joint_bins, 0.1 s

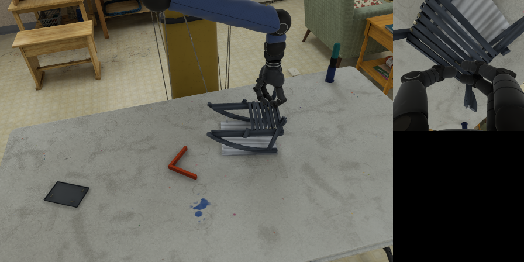R joints 83 1 -109 87 -71 -7 -29, 678 183 159, 1 -1 -100, -91 -41 -1, 6, tips 0 -15 158, 15 14 160, -15 13 160. Torso joints 900. Base. Camera 1745 -293 1038, -74 11 -66, 21 98 -7

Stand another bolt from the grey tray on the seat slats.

128 132 128 130 128 130 124 10 128 128 128 128 128 128 128 128 128 128 128 128 128
